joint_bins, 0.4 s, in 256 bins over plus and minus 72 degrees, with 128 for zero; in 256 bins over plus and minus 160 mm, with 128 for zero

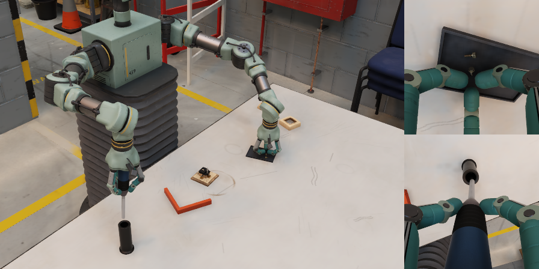R joints 114 53 -116 59 -115 114 -70, 543 -521 259, -3 -5 -100, -82 -58 5, 24, tips 0 -21 145, 16 10 144, -18 10 145. L joints 84 19 -112 55 -110 89 -105, 605 207 10, -8 11 -99, -43 -90 -7, 11, tips 0 13 132, 11 -7 133, -12 -7 133. Torso joints 334. Base. Camera 1404 -1256 1204, -51 65 -56, 78 62 2

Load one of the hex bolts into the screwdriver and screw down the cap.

128 128 128 128 128 128 128 17 128 128 128 128 128 128 128 127 129 128 128 128 127 128 128 128 20 128 128 128 128 128 128 128 128 128 128 128 128 128
